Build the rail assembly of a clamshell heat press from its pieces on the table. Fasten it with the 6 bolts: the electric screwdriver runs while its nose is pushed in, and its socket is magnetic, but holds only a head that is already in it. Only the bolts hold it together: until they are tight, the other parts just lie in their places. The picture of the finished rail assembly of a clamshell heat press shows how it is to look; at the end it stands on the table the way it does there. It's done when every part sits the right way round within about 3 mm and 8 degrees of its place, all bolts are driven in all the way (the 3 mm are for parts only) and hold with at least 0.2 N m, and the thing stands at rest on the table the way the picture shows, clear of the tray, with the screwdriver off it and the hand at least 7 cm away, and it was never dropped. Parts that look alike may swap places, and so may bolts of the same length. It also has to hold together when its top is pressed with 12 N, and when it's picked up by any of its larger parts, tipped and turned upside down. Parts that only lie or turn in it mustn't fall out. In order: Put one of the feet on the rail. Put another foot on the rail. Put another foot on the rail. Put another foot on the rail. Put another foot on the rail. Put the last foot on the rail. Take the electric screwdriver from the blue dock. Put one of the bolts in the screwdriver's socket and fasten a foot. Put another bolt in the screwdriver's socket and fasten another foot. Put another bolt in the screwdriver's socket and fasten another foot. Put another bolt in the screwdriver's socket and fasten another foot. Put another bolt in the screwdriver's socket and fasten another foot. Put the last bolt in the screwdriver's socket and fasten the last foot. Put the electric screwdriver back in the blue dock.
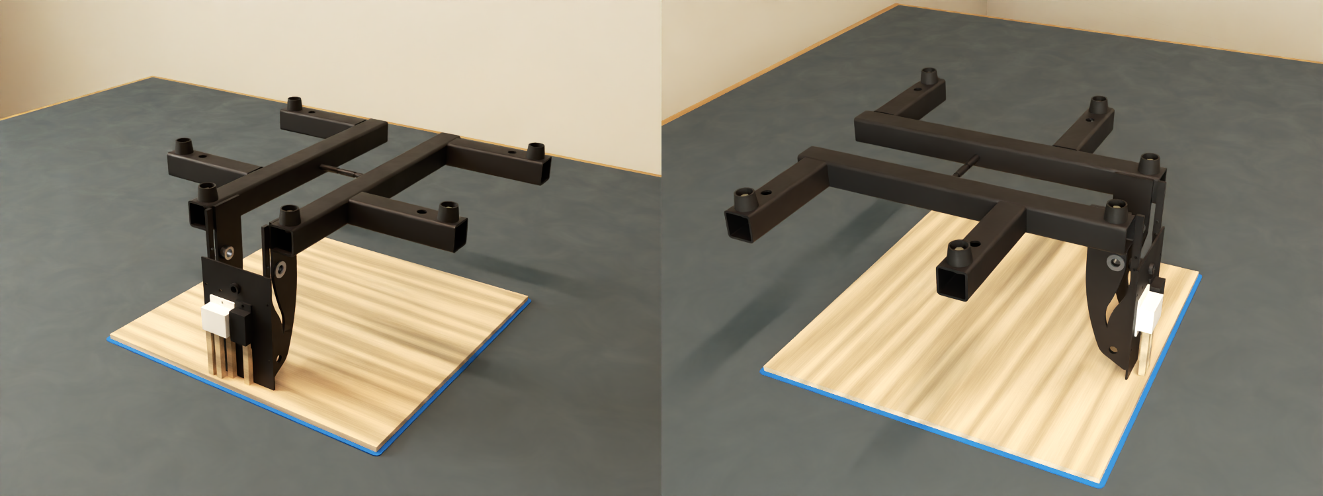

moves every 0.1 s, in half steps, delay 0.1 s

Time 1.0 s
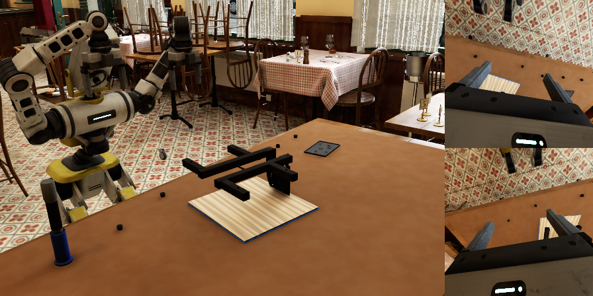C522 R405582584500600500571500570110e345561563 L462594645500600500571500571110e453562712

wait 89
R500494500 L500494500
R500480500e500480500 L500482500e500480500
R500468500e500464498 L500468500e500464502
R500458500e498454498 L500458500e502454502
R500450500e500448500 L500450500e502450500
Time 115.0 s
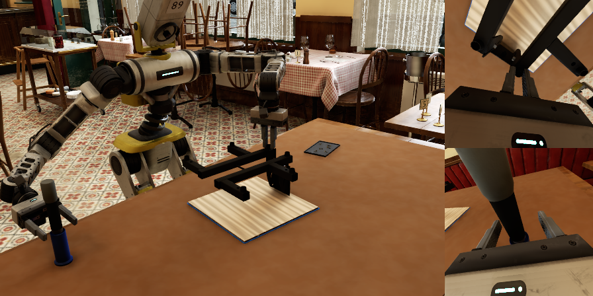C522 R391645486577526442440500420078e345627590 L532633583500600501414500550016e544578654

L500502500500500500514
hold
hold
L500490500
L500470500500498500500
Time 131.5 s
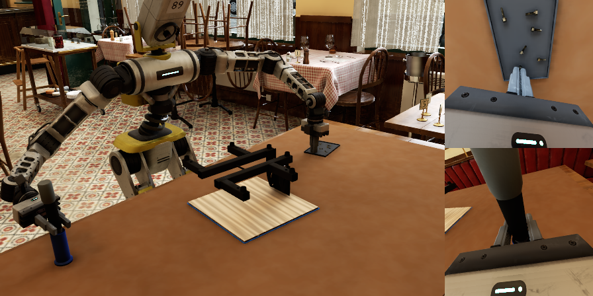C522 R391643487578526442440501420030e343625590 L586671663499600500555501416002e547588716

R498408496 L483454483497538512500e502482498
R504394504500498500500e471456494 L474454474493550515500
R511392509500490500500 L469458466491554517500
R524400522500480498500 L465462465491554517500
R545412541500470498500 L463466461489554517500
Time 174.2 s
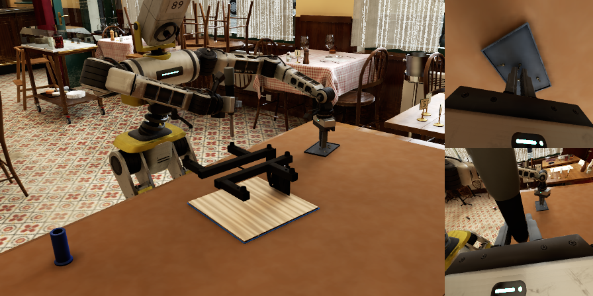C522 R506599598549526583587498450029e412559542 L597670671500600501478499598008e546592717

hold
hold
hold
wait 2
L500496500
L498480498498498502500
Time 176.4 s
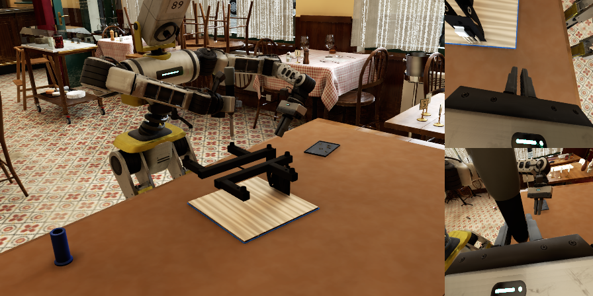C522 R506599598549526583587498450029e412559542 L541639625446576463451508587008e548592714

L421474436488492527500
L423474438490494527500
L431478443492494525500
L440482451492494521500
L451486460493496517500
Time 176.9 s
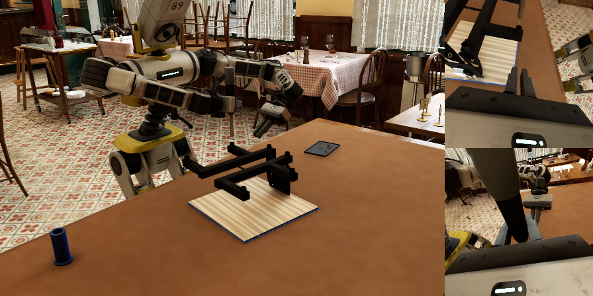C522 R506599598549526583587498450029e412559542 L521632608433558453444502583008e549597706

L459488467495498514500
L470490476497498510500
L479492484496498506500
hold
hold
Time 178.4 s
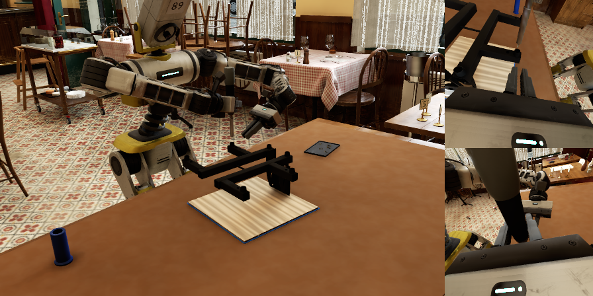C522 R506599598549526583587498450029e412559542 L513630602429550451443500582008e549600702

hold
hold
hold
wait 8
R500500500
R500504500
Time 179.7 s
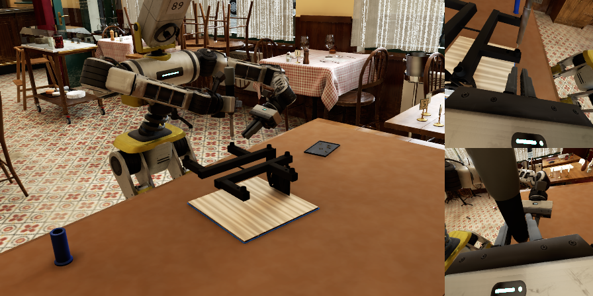C522 R506599598549526583587498450029e412559542 L513630602429550451443500582008e549600702

R500506500502500500500
R500508500
R498508500
R498508500
R500504500
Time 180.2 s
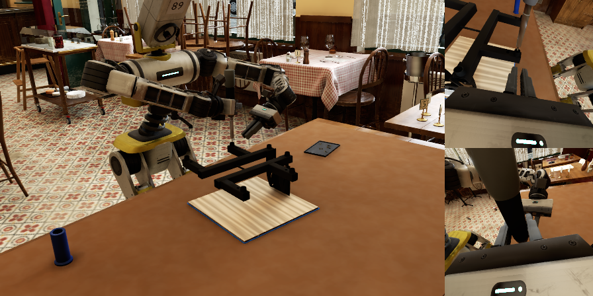C522 R506601598549525584587499450029e413561542 L513630602429550451443500582008e549600702

R500502500
hold
hold
R500498500
hold
hold
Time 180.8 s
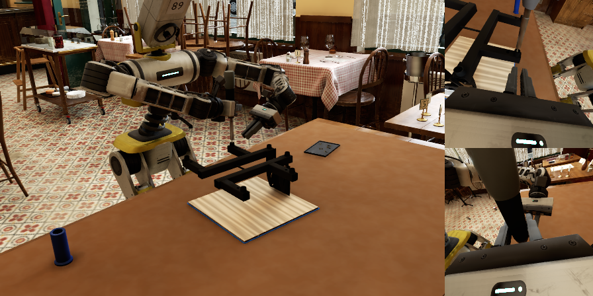C522 R506602598549525584587499450029e413561542 L513630602429550451443500582008e549600702

hold
hold
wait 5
R500500500
R500502500
R500504500
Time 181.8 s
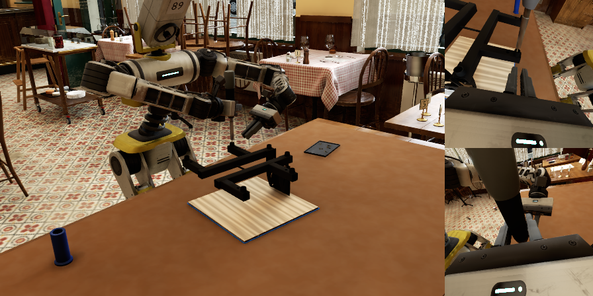C522 R506602598549525584587499450029e413561541 L513630602429550451443500582008e549600702

R500504500
R500504500
hold
R500504500e506494502
hold
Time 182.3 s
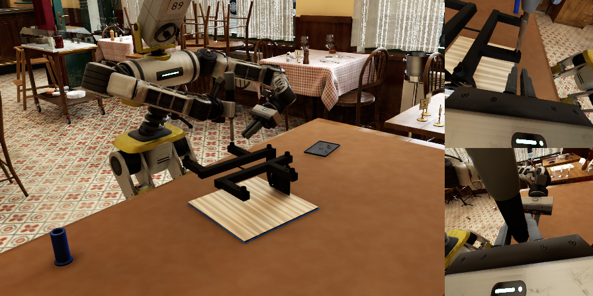C522 R506603598549525584587499450029e413561542 L513630602429550451443500582008e549600702

hold
hold
R500502500
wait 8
R500502500
R500498500
R500496500
hold
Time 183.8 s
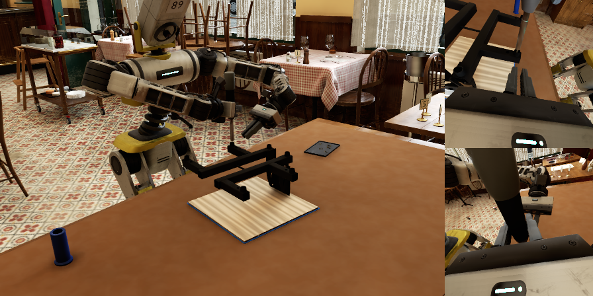C522 R506602598549525584587499450029e413561542 L513630602429550451443500582008e549600702

hold
R498498500
R498502500
R500504500
hold
R500502500
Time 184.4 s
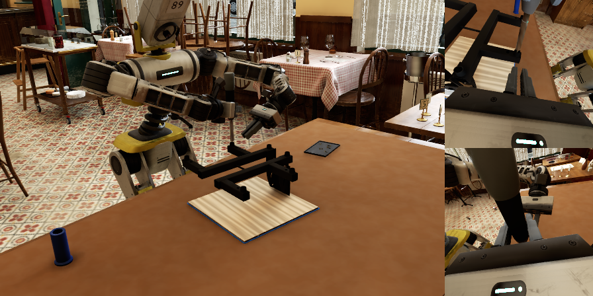C522 R506603598549525584587499450029e413561541 L513630602429550451443500582008e549600702

hold
hold
hold
hold
hold
hold
R500498500
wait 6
R500500500
R500502500
R500504500500500502500
hold
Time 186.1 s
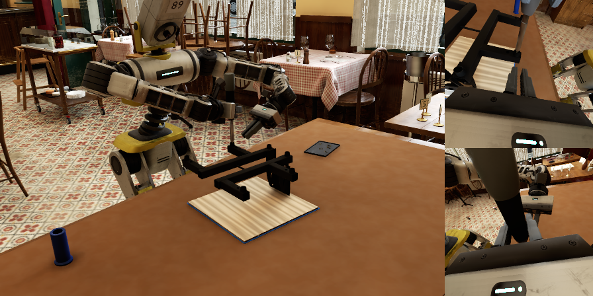C522 R506604598549525584587499450029e414562541 L513630602429550451443500582008e549600702

R498502500
R498502500
hold
R500502498
hold
hold
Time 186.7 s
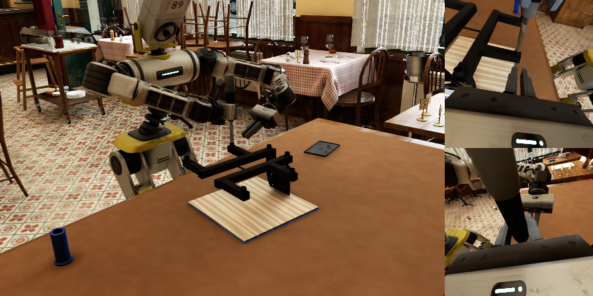C522 R506604598548526584587500450029e414562541 L513630602429550451443500582008e549600702

R500502500
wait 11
R502502500
R504502500
hold
hold
R498500500
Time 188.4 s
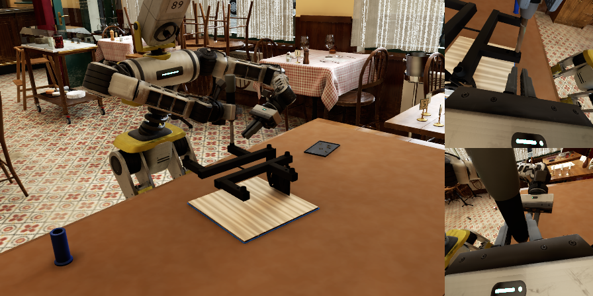C522 R506605598548526584587500450029e414562541 L513630602429550451443500582008e549600702

hold
hold
hold
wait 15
R500502498 L507502508502500498500
R500506500 L517504517504498496500
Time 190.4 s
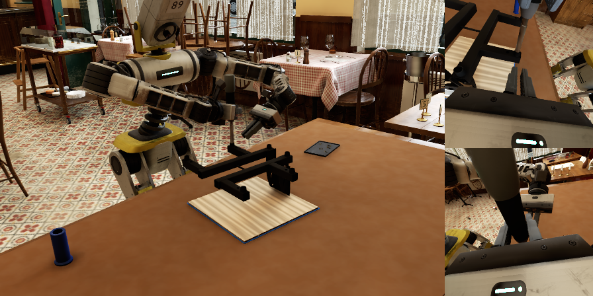C522 R506604598548525584587500450029e414562541 L514630603429551451443500582008e549600702

R500510500 L532508530508498493500
R500510500 L546512543513498489500
R500510500 L554514552515496487500
R500508500500500500500 L559516558515496487500
L561516559517496487500
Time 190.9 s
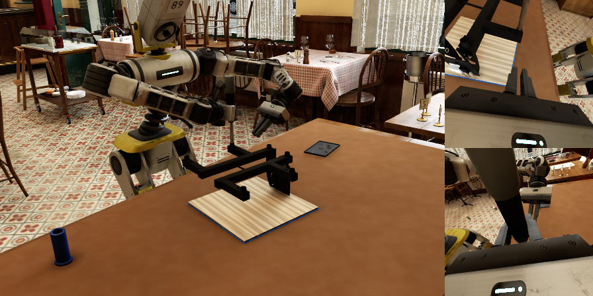C522 R506605598548525584587499450029e414563541 L526633615436563455440496580008e548595711

L563518559517496487500
R500508500 L563520559517496487500
L563520561517496485500
L563520561517496485500
R500508500500500500500 L561520559517494485500
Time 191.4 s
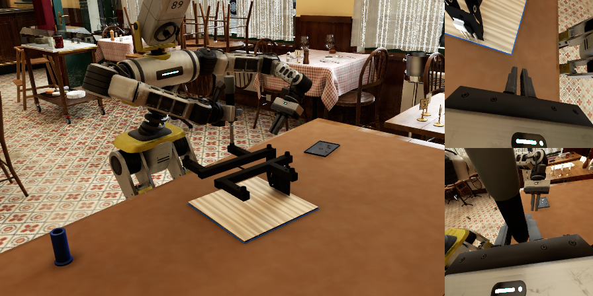C522 R506606598548525584587499450029e414563541 L543638632448577464436492576008e546590719

L561520559517494485500
L563520559515494485500
L565520561515494485500
L563520561517494485500
L563522559515494485500
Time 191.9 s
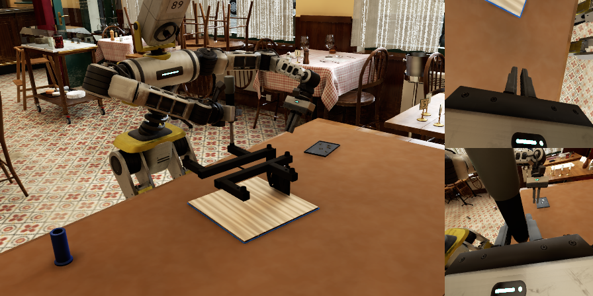C522 R506606598548525584587499450029e414563541 L561644649462588473430491571008e544587724

R500508500 L563522559515494485500
L563524559515494485500
L561526559515494483500
L561528559515494483500
R500508500 L561526559515494483500
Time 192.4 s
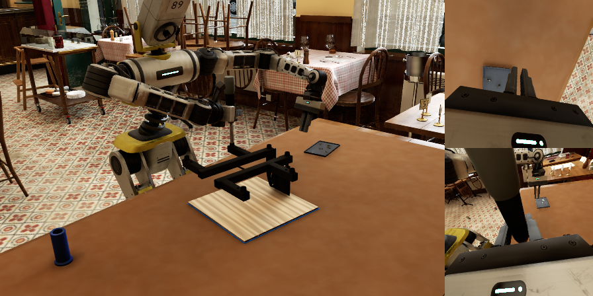C522 R506606598548525584587499450029e414563541 L578651666477596484425493566008e542586727

L561528557515492483500
L561530555513492483500
L556532552513494485500e504498496
R502508500 L548534546511496487500
L539532537509496487500
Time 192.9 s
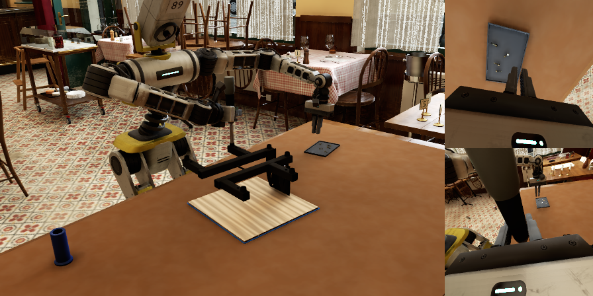C522 R506606598548525584587499450029e414564541 L593659681492600495420497560008e543587726

L531536532509496487500
R500508500 L522536520507496489500
L513534509506496494500
L506530504
L502522502
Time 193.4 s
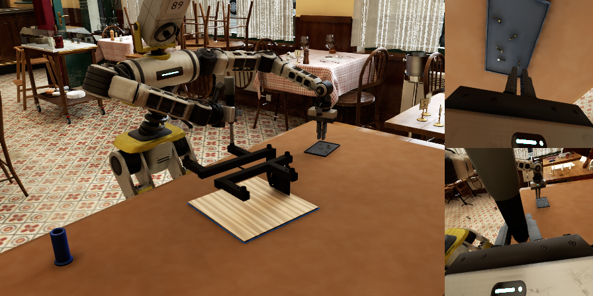C522 R506606598548525584587499450029e414564541 L599668686499600501418499557008e543589724

R500508500 L500512500500500498500
L500506500
hold
hold
R502508500
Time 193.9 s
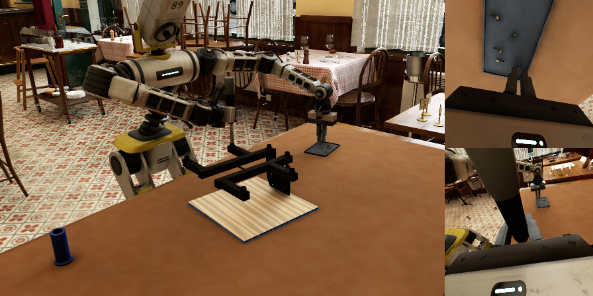C522 R506607598548525584587499450029e414564541 L599670686500600501418500557008e543590724

hold
hold
hold
R500504500
R500498500
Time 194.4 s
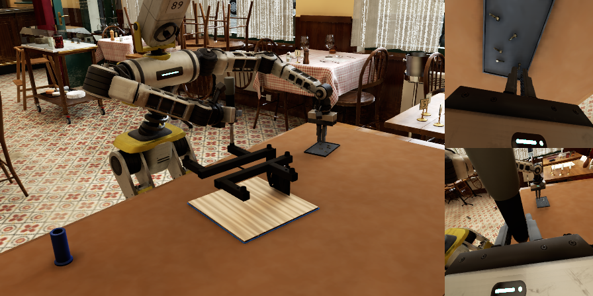C522 R506607598548526584587499450029e414564541 L599670686500600501418500557008e543590724

R500496500
hold
hold
hold
hold
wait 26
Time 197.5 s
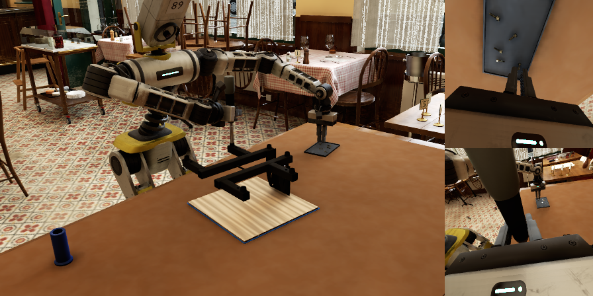C522 R506606598548525584587499450029e414563541 L599670686500600501418500557008e543589724

hold
hold
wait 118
R502498500 L500502500
R502492500 L500508500
R502484500 L502512500
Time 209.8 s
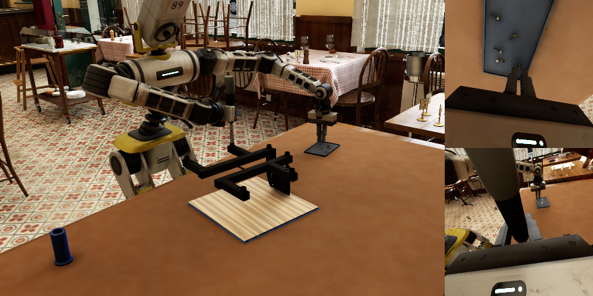C522 R506606598548526584587500450029e414563541 L599670686500600501418500557008e543590724

R500476500 L502512500
R500476500 L500508500
R500478500
R500482500
R498490502
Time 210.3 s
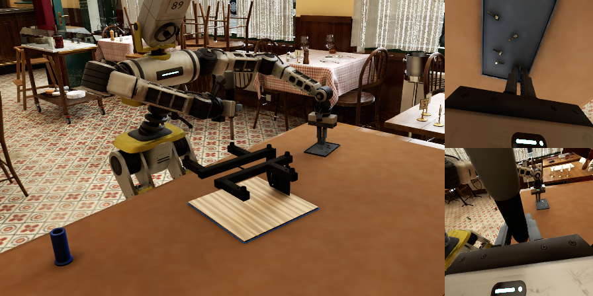C522 R506601598548526584587499450029e413560542 L599672686500600501418500557008e544590723

hold
R500498500
L500500500498500500491
hold
L500500502500500500500
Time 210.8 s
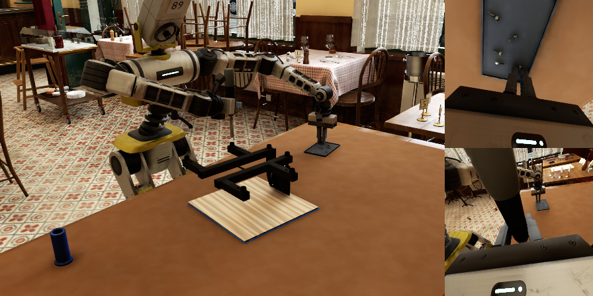C522 R506600598548525584587499450029e413560542 L599672686500600500418500557001e544590723

hold
L500500500
hold
hold
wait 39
R502494502500498498500 L498492498
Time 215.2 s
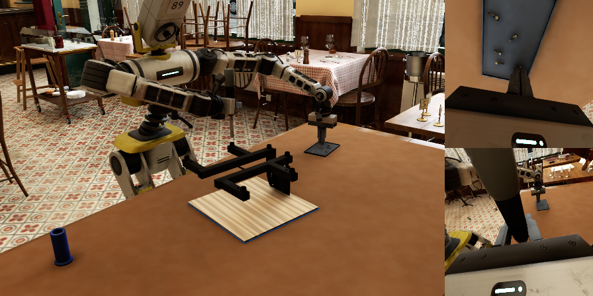C522 R506600598548525584587499450029e413560542 L599672686500600500418500557002e544590723

R507482508504494494500e512498503 L496474496498502504500
R515476515507490489500 L487454487497504510500
R528476524511486485500 L467442462492508521500
R537480531515482483500 L449442442488512527500
R539486535517482481500 L438448429488514529500
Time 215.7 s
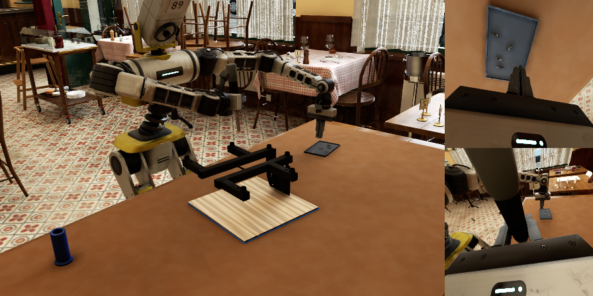C522 R513594605539511591592492462029e422565543 L590659676484598494423491563002e544588723

R539490537516484479500 L432452423486514529500
R539492535516484479500e562544523 L430456421486512529500
R535496533515486481500 L430458421484512529500
R530500528513488483500 L430462421484512529500
R524504522511490487500 L428462421482512529500
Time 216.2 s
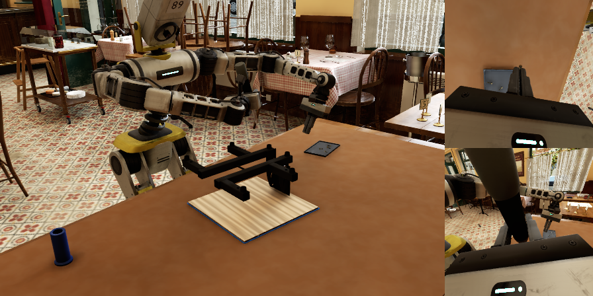C522 R522593613527493596594480472029e438578549 L573648657459590485434482573002e547589717

R515508515507494491500 L428462421482512527500
R507508508504498496500 L428464421482510527500
R502504502 L426464422482510527500
L428466423480510528500e507510467
R500500502 L428466427480510526500
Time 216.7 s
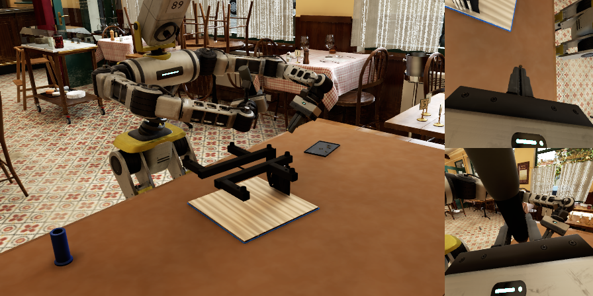C522 R524595615524488596594477474029e442582552 L553638635436573476447480583002e549593708

L431466433482508524500
L437468441484506521500
L444472452485504519500
L453476462487504515500
L462480473489504511500
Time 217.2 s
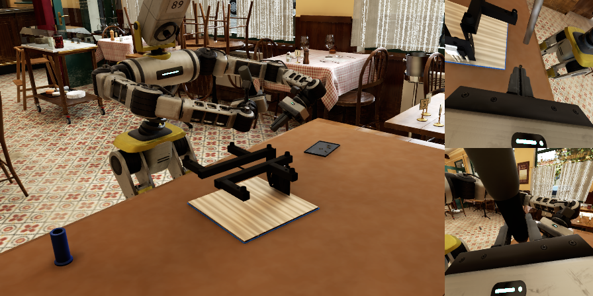C522 R524595615524489596594477474029e442582552 L536630620422555471456484588002e550597701

L473484482494500506500
L481490489
L492496495500500500500
L500498498
hold
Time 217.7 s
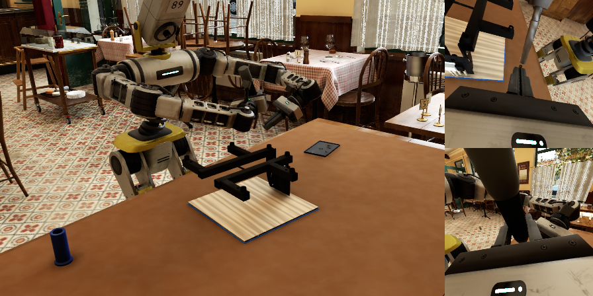C522 R524595615524489596594477474029e442582552 L532628617420552470457485589002e550597700

hold
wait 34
L498496500
L496490500500500502500
L498488500502498502500
L498492498
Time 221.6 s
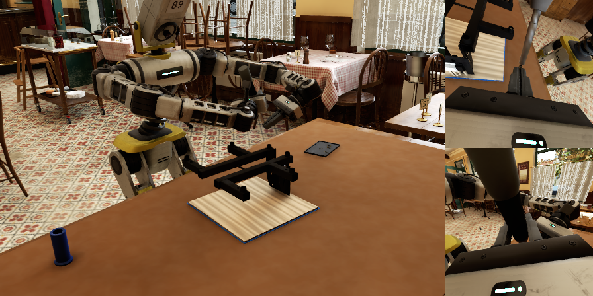C522 R524595615524489596594477474029e442582552 L532626617420552470456484589002e550597701

L500494498500500500500
L502496500
hold
L498500502
L496500500
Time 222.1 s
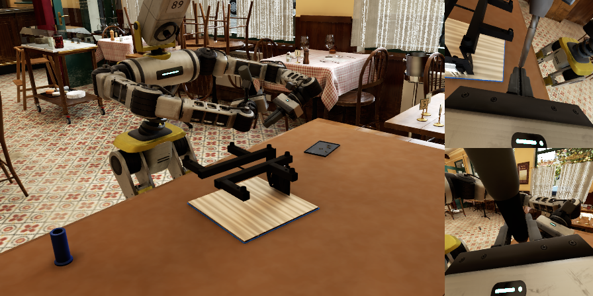C522 R524595615524488596594477474029e442582552 L532625617420552470456484589002e550597701

L498500496
L500498496
L502496500
R500498502502502502500 L500496502496492498500
R502500500502510504500 L500498500491478493500
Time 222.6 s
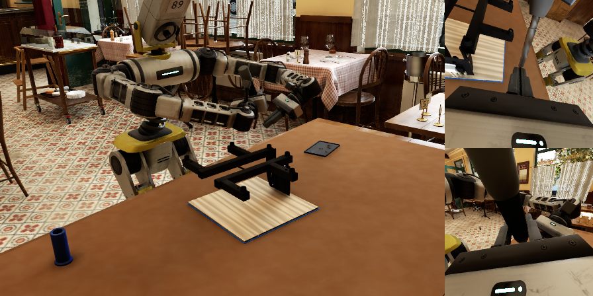C522 R524595615524488596594477473029e441582552 L532625617420552470456484588002e550597702

R504500500504516506500 L498498500489468491500
R504496500506516506500 L500498500489466489500
R506496498507520508500 L500498500489466489500
R506498498509528509500e464504481 L500498500489468491500
R508498495509534511500 L500498500489468489500
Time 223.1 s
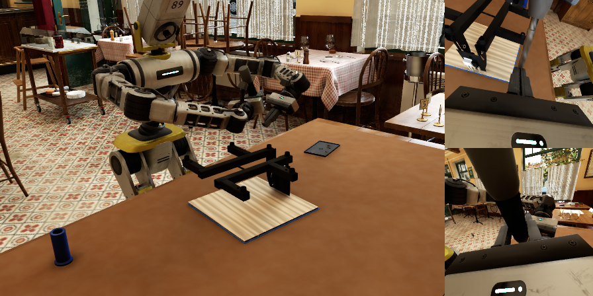C522 R525595614541485590589485457029e434584547 L531625616439555443431498572001e545591719

R508498495509534511500 L500500500489466489500
R508500493511534511500 L500500500491474493500
R509498493511534511500 L500498500496488496500
R506500494509526509500
hold
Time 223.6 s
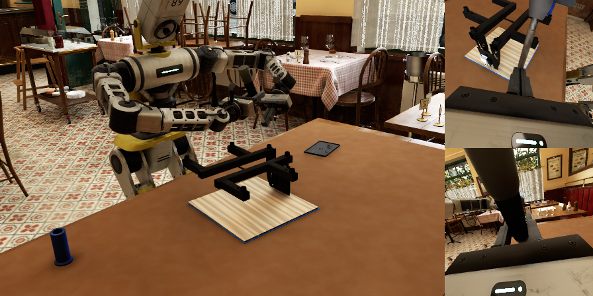C522 R528594613568482571572499430029e424594544 L531625616456554428417508556002e542587726

hold
hold
hold
R500498500
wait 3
R500498500498502500500
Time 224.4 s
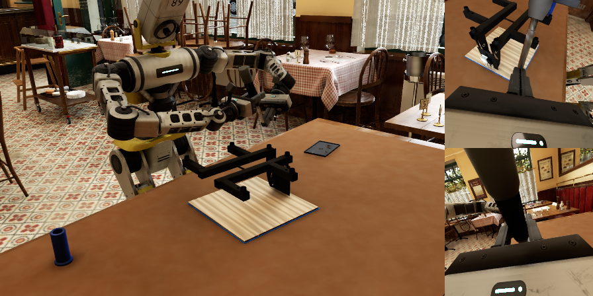C522 R528594613570482569570501429029e424595545 L531625616456554428417508556001e542587726

hold
hold
hold
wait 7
R500500500498494498500 L500500500502506502500
R496500504493480492500 L500500500506520506500
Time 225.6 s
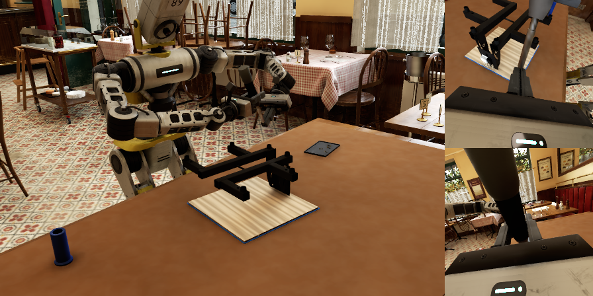C522 R528594613568482571572499431029e425594545 L531625616453554430419506559001e542587726

R492500507487470489500 L500500500511530511500
R491500507487466489500 L498498500511534511500
R492500505489472493500 L498498500509528509500
R496500502494486496500 L500498500
hold
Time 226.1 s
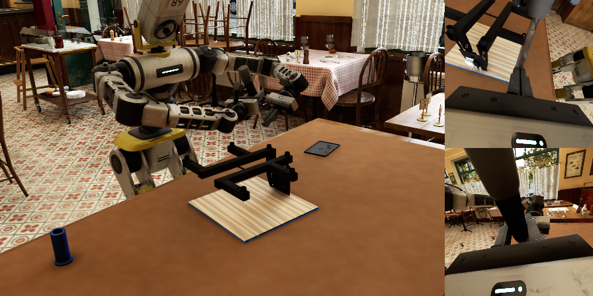C522 R526595614549484586585488449029e432585546 L531625616436554446434495575002e547592715

hold
hold
hold
L500498500500502500500
hold
hold
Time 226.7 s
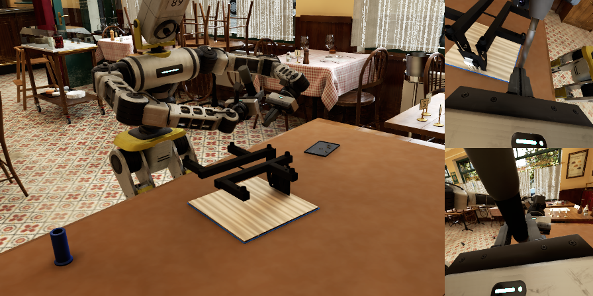C522 R526595614549484586585488449029e432585546 L531625616435555447434495575002e547593715

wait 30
L500500500500500500514
L500500500500500500508
hold
hold
R500496500 L500502502
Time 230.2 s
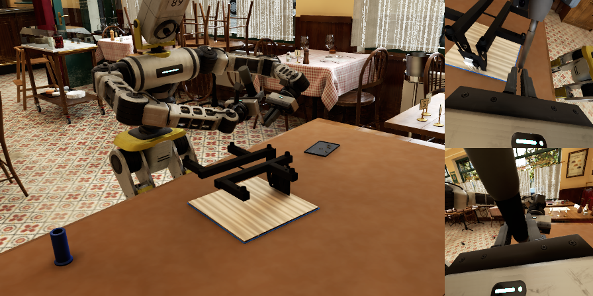C522 R526595614549484586585488449029e432585546 L531625616435555447434496575010e547593715

R496488496 L511502511504496502500
R489478491500500502500 L524504520510492505500
R476474482496500504500 L530506526523482512500
R464476471492500507500e460456481 L532510528537472517500
R451480462493498509500 L532510528544466519500e499484508
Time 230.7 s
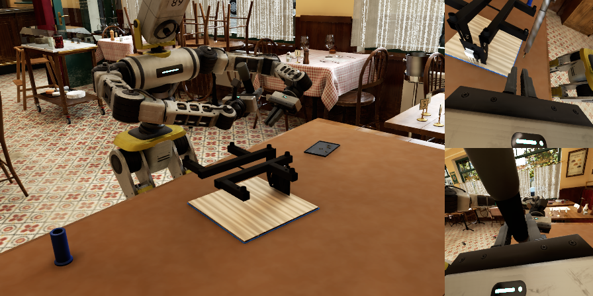C522 R521590610550488586585489449029e426579543 L538626622438559448426477563010e546589717

R442486456491498509500e440454479 L532512528546464520500
R438492455491500509500 L534514527544462521500e500496506
R436490455491500509500e433458487 L534512525542462519500
R436498455491498511500 L532516526544460519500
R438492455491498509500 L534510523541460517500
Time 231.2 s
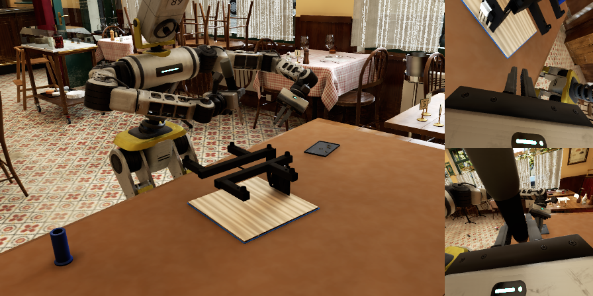C522 R506588599550499587586493450029e408569539 L546630628443567453419447523010e546588719

R436500455491500509500e436470499 L532514526541458517500
R436504453491500511500 L534514525541456517500
R436506453491500511500 L534514525539456517500
R438508453489500509500 L534516525537456515500
R440512455491498509500e446488508 L534516525537454513500
